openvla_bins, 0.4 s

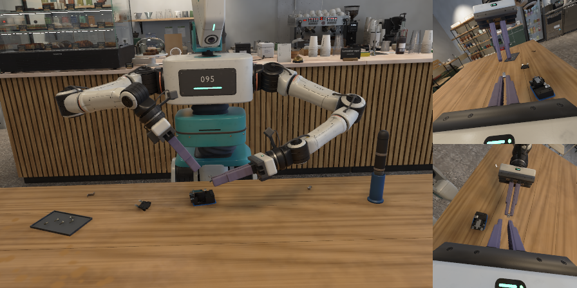R -64 63 1025, 62 75 22, 20 13 -97, 16. L 0 107 1030, -94 33 -9, -13 -10 99, 7. Base. Camera 552, -4 -94 -33

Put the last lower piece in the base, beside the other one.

132 136 125 132 137 126 32 119 125 127 133 123 139 0 128 128 128
